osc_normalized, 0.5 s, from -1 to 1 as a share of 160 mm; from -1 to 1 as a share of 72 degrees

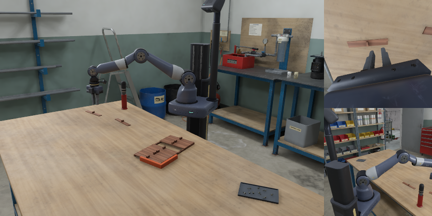R 447 -523 89, 1 1 -100, -1 100 1, 21. Base. Camera 1920 819 660, -84 -46 -30, -48 88 0

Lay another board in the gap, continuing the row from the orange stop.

[-0.079, -0.193, -0.236, -0.004, 0.011, -0.154, 0.62, 0.000, 0.000, 0.000]
